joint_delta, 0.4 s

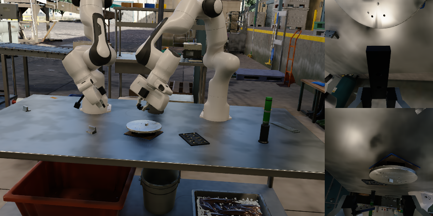R joints -8 2 21 150 61 37 39, 466 -214 906, 0 55 -83, -98 -16 -11, 53. L joints 58 16 -16 129 67 21 -49, 499 -26 928, 13 -48 -87, 56 76 -34, 17. Camera 1883 149 1309, -96 -6 -27, -7 100 4

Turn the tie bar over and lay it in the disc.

R511481500583116365655503 L741560343562177453949483
